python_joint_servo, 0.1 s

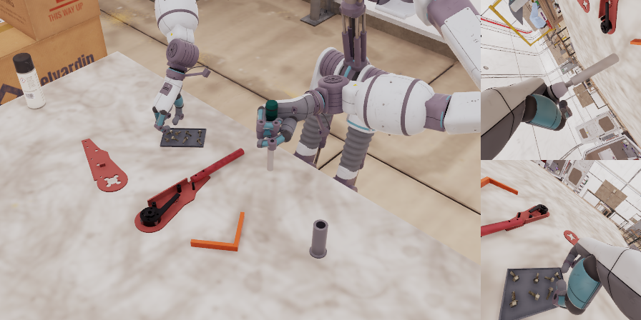R joints 46 77 -77 124 14 -44 71, 469 -337 808, 0 0 -100, 99 13 0, 8, tips 25 38 132, 26 78 133, 9 55 80. L joints 72 65 -97 140 -43 -72 16, 582 209 1123, 89 46 2, -46 89 -9, 0, tips 47 -76 128, 30 -50 81, 7 -50 80. Torso joints 545. Base. Camera 1337 900 1970, -52 -54 -66, -70 71 -3
right.servo_j([0.797, 1.346, -1.336, 2.171, 0.249, -0.764, 1.239])
right.gripper.move(0.008)
right.move_thumb(0.025, 0.038, 0.132)
right.move_index(0.026, 0.078, 0.133)
right.move_middle(0.009, 0.055, 0.080)
left.servo_j([1.264, 1.127, -1.696, 2.447, -0.749, -1.253, 0.281])
left.gripper.move(0.000)
left.move_thumb(0.047, -0.076, 0.128)
left.move_index(0.030, -0.050, 0.081)
left.move_middle(0.007, -0.050, 0.080)
torso.move(0.545)
base.move(0.000, 0.000, 0.000)

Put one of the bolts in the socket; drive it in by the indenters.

right.servo_j([0.793, 1.343, -1.337, 2.165, 0.242, -0.760, 1.244])
right.gripper.move(0.005)
right.move_thumb(0.025, 0.041, 0.132)
right.move_index(0.026, 0.076, 0.133)
right.move_middle(0.009, 0.056, 0.079)
left.servo_j([1.289, 1.067, -1.688, 2.437, -0.722, -1.165, 0.263])
left.move_thumb(0.046, -0.079, 0.127)
left.move_index(0.031, -0.058, 0.073)
left.move_middle(0.008, -0.056, 0.076)
